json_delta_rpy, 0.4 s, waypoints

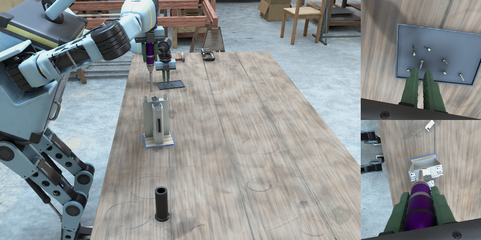R 463 -30 357, -1 0 -100, 99 17 -1, 32. L 519 484 41, 1 -1 -100, 100 9 1, 9. Base. Camera 533 -1383 831, 3 87 -49, 100 -4 -1

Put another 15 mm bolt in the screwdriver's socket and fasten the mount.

{"right": {"position": {"x": -10.0, "y": 32.3, "z": 35.4}, "rotation": {"roll": 0.2, "pitch": -0.3, "yaw": 0.0}, "grip": 0.00}, "left": {"position": {"x": -0.2, "y": 0.2, "z": -0.7}, "rotation": {"roll": -0.1, "pitch": 0.0, "yaw": -0.1}, "grip": 0.09}, "base": {"forward": 0.0, "left": 0.4, "turn_left": 0.0}}
